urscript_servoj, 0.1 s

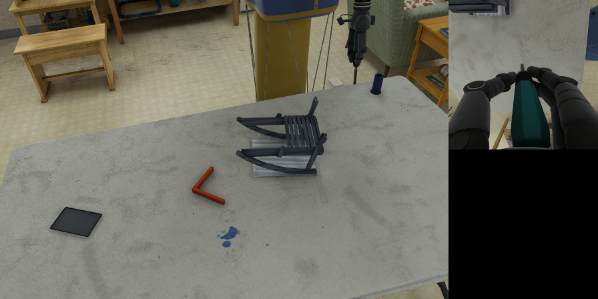R joints 116 14 -112 120 -71 3 27, 645 32 281, 22 -5 -98, -95 24 -22, 18, tips 0 -23 176, 15 16 178, -15 19 177. Torso joints 726. Base. Camera 1864 -687 1038, -74 11 -66, 20 98 -7
servoj([2.0218, 0.2500, -1.9561, 2.0967, -1.2324, 0.0516, 0.4732])
rq_move(225)
set_thumb([0.000, -0.023, 0.176])
set_index([0.015, 0.016, 0.178])
set_middle([-0.015, 0.019, 0.177])
set_torso([0.726])
set_base([0.000, 0.000, 0.0000])

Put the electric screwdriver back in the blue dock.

servoj([2.0036, 0.1880, -1.9072, 2.0770, -1.2333, 0.1167, 0.5273])
rq_move(251)
set_thumb([0.000, -0.002, 0.167])
set_index([0.015, -0.002, 0.170])
set_middle([-0.015, 0.002, 0.170])
set_base([0.000, 0.000, 0.0004])
